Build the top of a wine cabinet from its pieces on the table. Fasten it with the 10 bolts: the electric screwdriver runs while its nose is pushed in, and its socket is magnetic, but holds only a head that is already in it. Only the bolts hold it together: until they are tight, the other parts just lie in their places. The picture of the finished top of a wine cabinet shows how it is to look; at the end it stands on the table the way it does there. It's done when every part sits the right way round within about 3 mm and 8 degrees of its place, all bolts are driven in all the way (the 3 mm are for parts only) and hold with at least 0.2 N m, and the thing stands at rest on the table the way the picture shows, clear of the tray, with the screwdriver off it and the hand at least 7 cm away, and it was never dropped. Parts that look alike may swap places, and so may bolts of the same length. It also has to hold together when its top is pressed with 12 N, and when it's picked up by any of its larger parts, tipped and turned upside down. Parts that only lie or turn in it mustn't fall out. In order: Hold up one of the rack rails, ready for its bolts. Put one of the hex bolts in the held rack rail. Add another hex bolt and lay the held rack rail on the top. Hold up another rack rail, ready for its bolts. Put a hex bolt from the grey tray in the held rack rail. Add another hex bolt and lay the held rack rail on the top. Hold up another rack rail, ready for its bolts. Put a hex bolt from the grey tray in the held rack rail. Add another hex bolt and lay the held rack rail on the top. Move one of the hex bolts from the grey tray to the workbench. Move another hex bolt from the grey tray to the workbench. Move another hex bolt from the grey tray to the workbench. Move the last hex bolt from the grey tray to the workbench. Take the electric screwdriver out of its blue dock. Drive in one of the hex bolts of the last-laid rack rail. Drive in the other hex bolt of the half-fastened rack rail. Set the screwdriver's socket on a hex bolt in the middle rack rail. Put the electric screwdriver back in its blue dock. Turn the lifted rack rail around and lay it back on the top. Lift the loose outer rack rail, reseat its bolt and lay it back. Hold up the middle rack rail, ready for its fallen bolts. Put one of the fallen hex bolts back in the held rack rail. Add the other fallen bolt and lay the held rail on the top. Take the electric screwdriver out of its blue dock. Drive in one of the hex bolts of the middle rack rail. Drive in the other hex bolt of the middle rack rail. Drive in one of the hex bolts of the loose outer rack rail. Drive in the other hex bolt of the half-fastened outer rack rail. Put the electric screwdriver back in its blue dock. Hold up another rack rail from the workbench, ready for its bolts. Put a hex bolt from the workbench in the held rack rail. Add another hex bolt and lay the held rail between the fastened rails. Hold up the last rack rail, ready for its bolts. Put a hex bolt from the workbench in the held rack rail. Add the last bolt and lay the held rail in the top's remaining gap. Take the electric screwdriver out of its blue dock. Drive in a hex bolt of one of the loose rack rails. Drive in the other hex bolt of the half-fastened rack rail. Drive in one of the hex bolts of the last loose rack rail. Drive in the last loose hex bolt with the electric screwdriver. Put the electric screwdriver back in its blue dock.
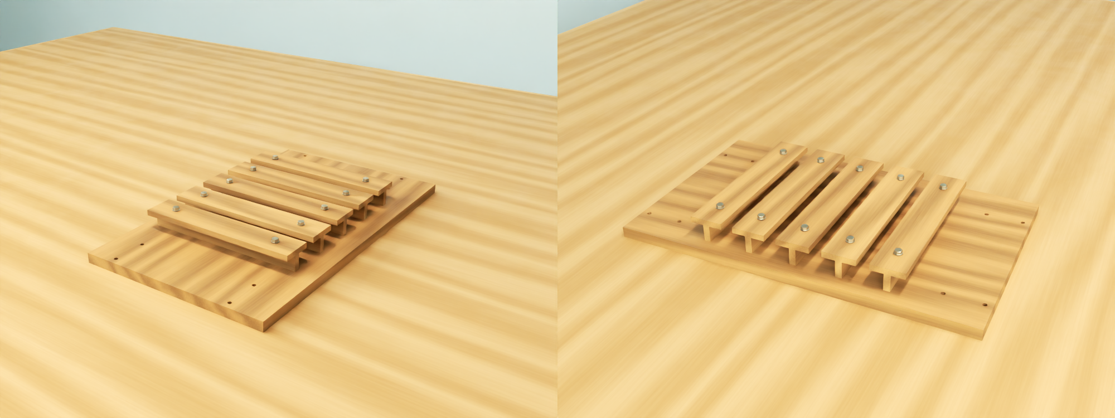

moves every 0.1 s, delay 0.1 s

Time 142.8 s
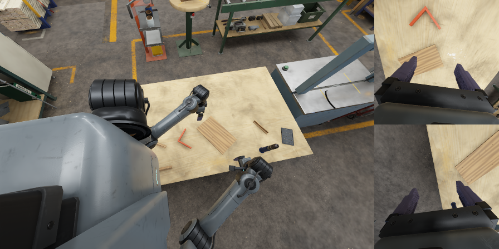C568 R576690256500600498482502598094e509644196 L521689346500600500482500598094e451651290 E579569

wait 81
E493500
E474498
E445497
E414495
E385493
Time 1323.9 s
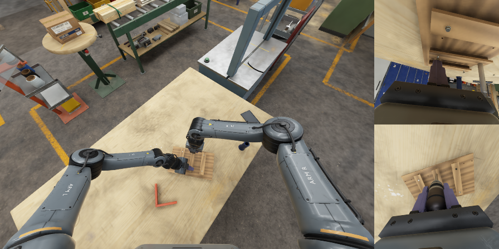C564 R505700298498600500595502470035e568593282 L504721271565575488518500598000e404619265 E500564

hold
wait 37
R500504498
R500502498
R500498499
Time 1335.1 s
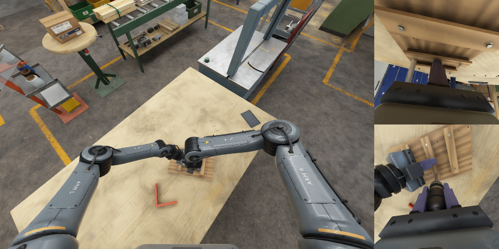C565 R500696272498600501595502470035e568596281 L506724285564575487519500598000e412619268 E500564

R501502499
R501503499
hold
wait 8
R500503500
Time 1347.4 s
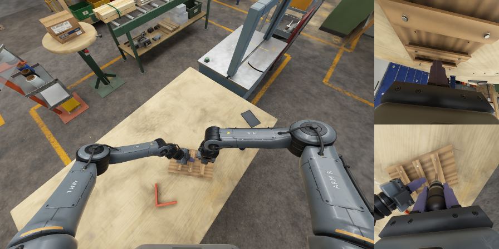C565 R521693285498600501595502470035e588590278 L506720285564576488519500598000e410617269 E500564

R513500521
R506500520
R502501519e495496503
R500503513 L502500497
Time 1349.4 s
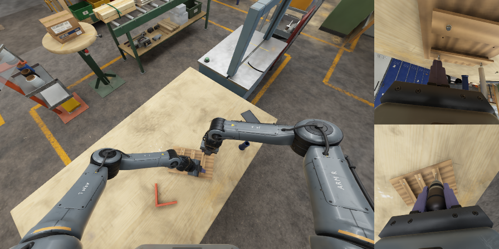C565 R524695295498600501595502470035e588589278 L523721268564576487519500598000e418623266 E500564

L500501500
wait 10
L499501500
L499502500
L499503500
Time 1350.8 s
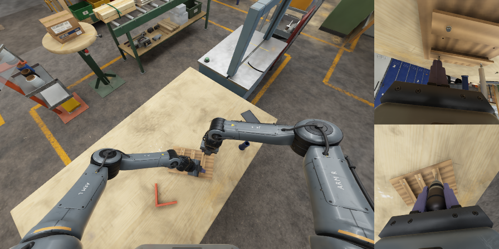C565 R524695295498600501595502470035e588589278 L523721268564576488519500598000e418623266 E500564

hold
hold
hold
hold
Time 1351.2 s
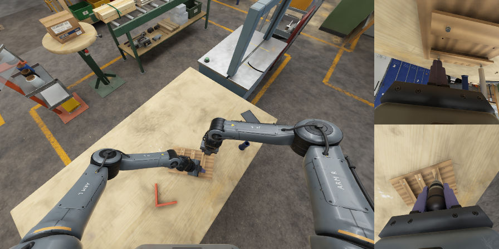C565 R524695295498600501595502470035e588589278 L523721268564576488519500598000e418624266 E500564

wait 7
L499504500
hold
L498505499
L498506499
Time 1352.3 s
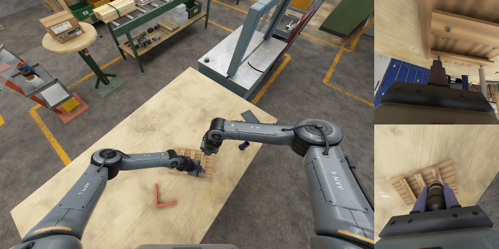C565 R524695295498600501595502470035e588589278 L524721268564576487519500598000e418624266 E500564

L498507499
hold
hold
L497507499
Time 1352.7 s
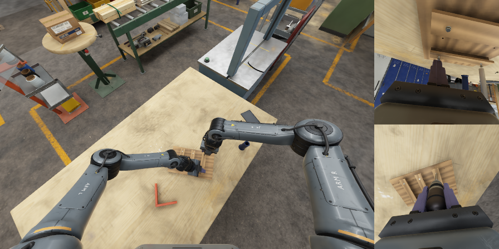C565 R524695295498600501595502470035e588589278 L524721268564575487519500598000e418624266 E500564

hold
hold
hold
hold
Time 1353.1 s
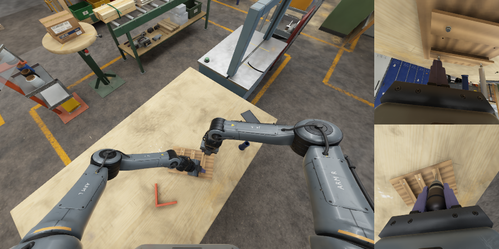C565 R524695295498600501595502470035e588589278 L524721268565575487519500598000e418624266 E500564

hold
hold
hold
hold
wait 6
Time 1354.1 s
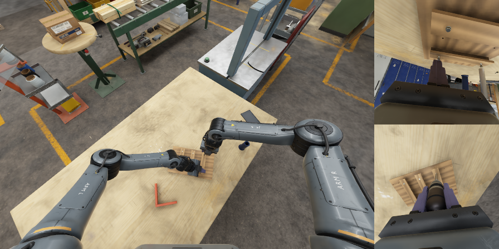C565 R524695295498600501595502470035e588589278 L524721268565575487519500598000e418624266 E500564

hold
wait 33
L496507498
hold
hold
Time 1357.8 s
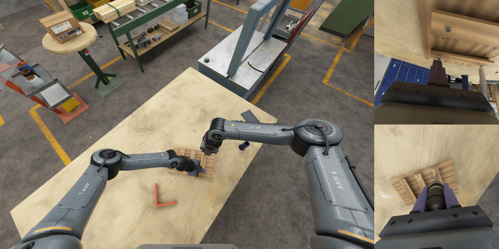C565 R524695295498600501595502470035e588589278 L523721268565575488519500598000e418624266 E500564

hold
hold
hold
hold
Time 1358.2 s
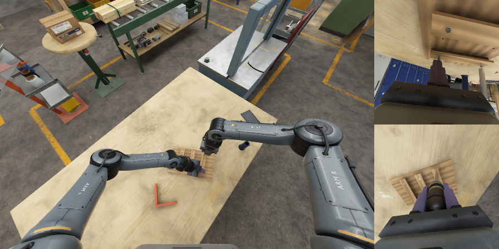C565 R524695295498600501595502470035e588589278 L523721268565575488519500598000e418624266 E500564

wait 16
R499500501
R498501501
hold
hold
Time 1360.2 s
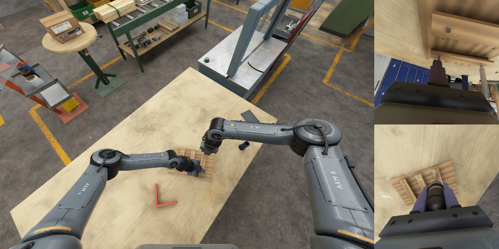C565 R524696295498600501595502470035e587589278 L523721268565575488519500598000e418624266 E500564

hold
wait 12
R500500500
R500501500
R500502500
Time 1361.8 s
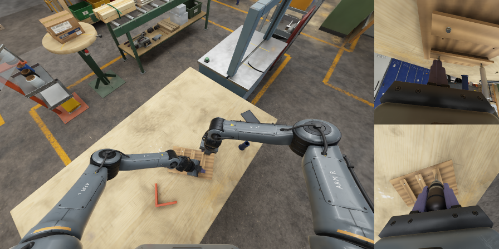C565 R524696295498600501595502470035e587589278 L523721268565575488519500598000e418624266 E500564

R500502500
R500502499
hold
R500503499
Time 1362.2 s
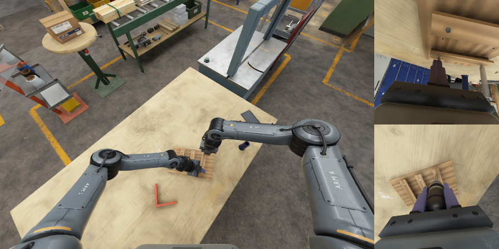C564 R524696295498600501595502470035e587590278 L523721268565575488519500598000e418624265 E500564

hold
hold
R500503499
hold
hold
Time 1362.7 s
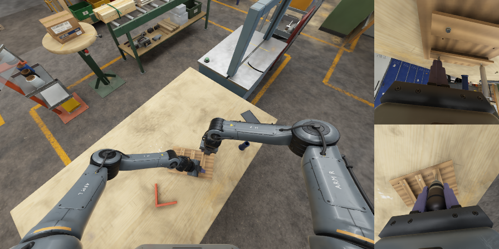C564 R524697295498600501595502470035e587590278 L523721268565575488519500598000e418624265 E500564

hold
R500503499
R499503499
hold
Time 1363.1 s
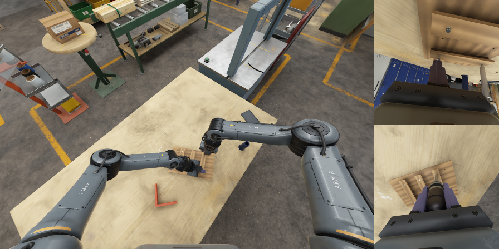C564 R524697295498600501595502470035e587590278 L523721268565575488519500598000e418624265 E500564

hold
Re507521490
R500501500
R501499499
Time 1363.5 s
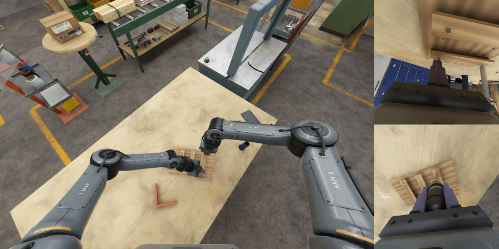C565 R524697295498600500595502469035e588595276 L523721268565575488519500598000e418624265 E500564

R500496501
R499494500
R500495500
R500497500
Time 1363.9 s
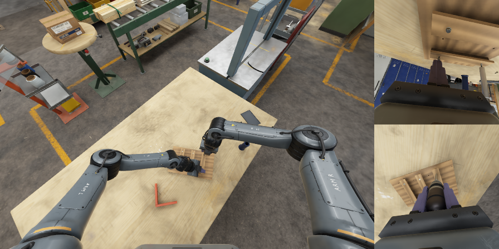C565 R524696295498600501595502470035e589594276 L523721268565575488519500598000e418624265 E500564

R500499500
hold
hold
hold
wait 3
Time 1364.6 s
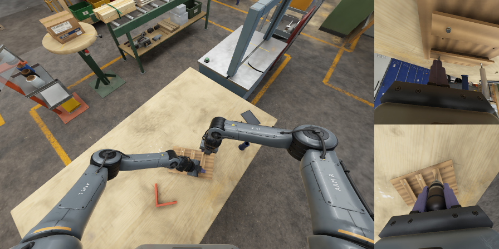C565 R524696295498600501595502470035e589594276 L523721268565575488519500598000e418624265 E500564

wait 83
L498507497
hold
hold
hold
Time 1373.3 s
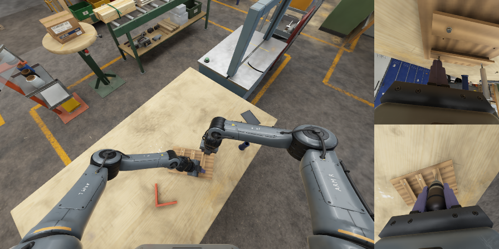C565 R524696295498600501595502470035e589594276 L523721267565575488519500598000e418624265 E500564

hold
hold
hold
hold
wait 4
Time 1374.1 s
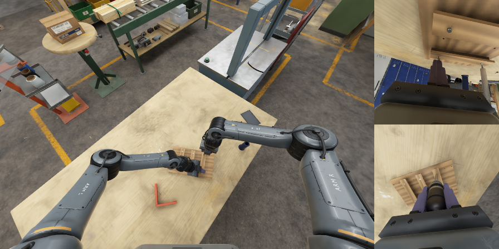C565 R524696295498600501595502470035e589594276 L523721267565575488519500598000e418624265 E500564

hold
hold
hold
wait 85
L498505499
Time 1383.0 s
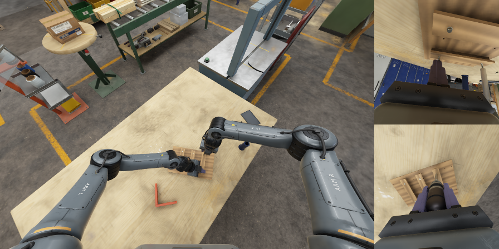C565 R524696295498600501595502470035e589594276 L523721267565575488519500598000e418624265 E500564

L498504499
L499503500
L500502500
L500501500
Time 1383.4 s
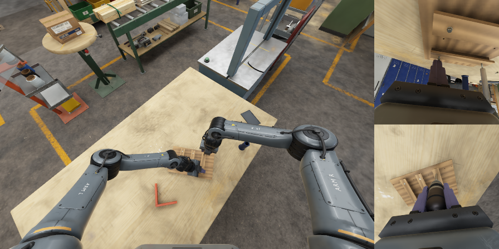C565 R524696295498600501595502470035e589594276 L523721267564576488519500598000e418624266 E500564

L500499500
L500497500
L500496501
L500496501
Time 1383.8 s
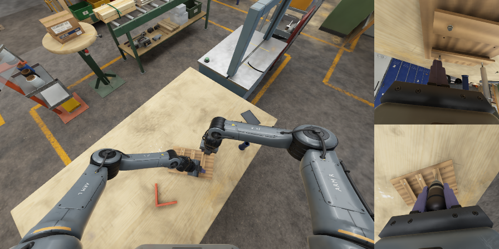C565 R524695295498600501595502470035e589594276 L523720267564576488519500598000e418623266 E500564

hold
hold
hold
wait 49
R501500499
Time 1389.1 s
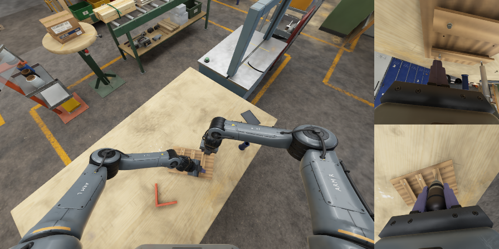C565 R524696295498600501595502470035e589594276 L523720267564576488519500598000e418623266 E500564

hold
R500501499
hold
R500500500
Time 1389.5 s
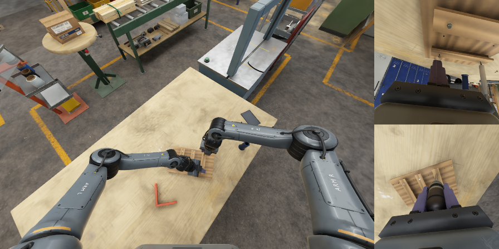C565 R524696295498600501595502470035e589595276 L523720267564576488519500598000e417623266 E500564

hold
hold
hold
hold
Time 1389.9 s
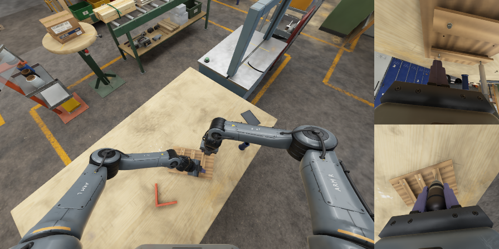C565 R524696295498600501595502470035e589595276 L523720267564576488519500598000e418623266 E500564

hold
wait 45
R500500500
hold
R500500500
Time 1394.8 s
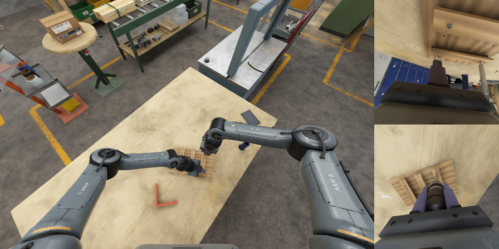C565 R524697295498600501595502470035e589595276 L523720267564576488519500598000e418623266 E500564

R500500500
hold
R500500501
R500500501
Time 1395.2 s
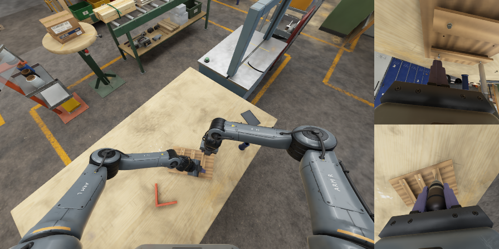C565 R524697295498600501595502470035e589595276 L523720267564576488519500598000e418623266 E500564

hold
hold
hold
R500499500
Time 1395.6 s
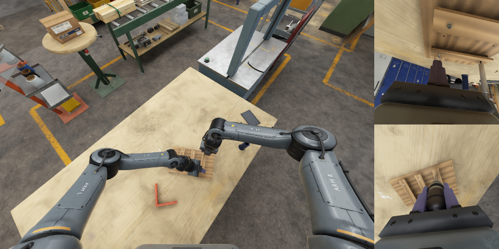C565 R524697295498600501595502470035e589595276 L523720267564576488519500598000e418623266 E500564

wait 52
R500500500
hold
hold
hold
hold
hold
hold
hold
hold
hold
hold
hold
hold
hold
hold
hold
hold
hold
hold
hold
hold
hold
hold
hold
hold
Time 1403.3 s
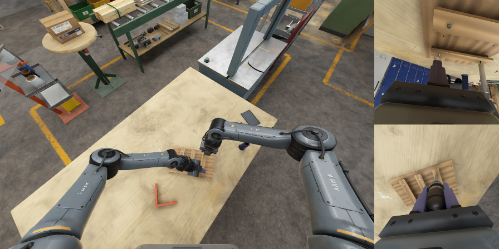C565 R524697295498600501595502470035e589595276 L523720267564576488519500598000e418623266 E500564

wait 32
R500501500
R500502500
R500503500
R500504500
R500504499
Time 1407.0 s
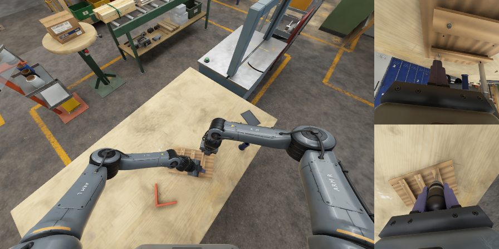C565 R524698295498600501595502470035e589596276 L523720267564576488519500598000e418623266 E500564

R500504499
hold
hold
hold
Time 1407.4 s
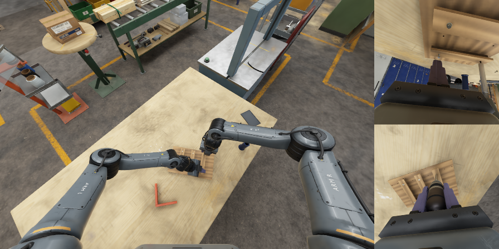C565 R524698295498600501595502470035e588596276 L523720267564576488519500598000e418623266 E500564

hold
hold
hold
hold
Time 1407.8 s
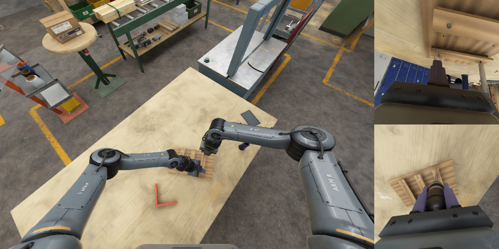C565 R524698295498600501595502470035e588596276 L523720267564576488519500598000e418623266 E500564

hold
hold
hold
R500501500
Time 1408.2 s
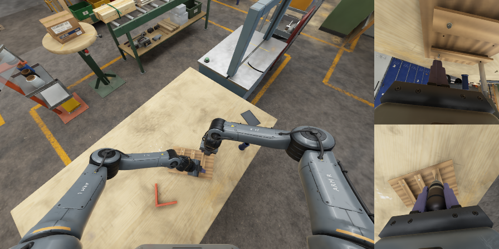C565 R524698295498600501595502470035e588596276 L523720267564576488519500598000e417623266 E500564

hold
R500500499
R500499499
hold
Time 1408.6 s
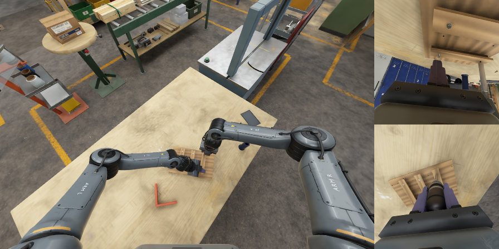C565 R524698295498600501595502470035e589596276 L523720267564576488519500598000e418623266 E500564

hold
hold
hold
hold
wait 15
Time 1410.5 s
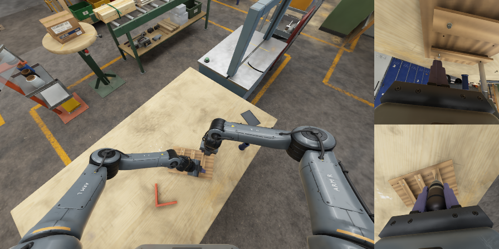C565 R524698295498600501595502470035e589596276 L523720267564576488519500598000e418623266 E500564

hold
hold
hold
hold
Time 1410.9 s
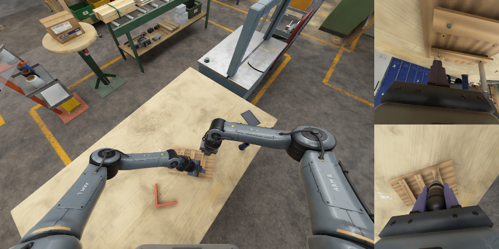C565 R524698295498600501595502470035e589596276 L523720267564576488519500598000e418623266 E500564

hold
hold
hold
hold
hold
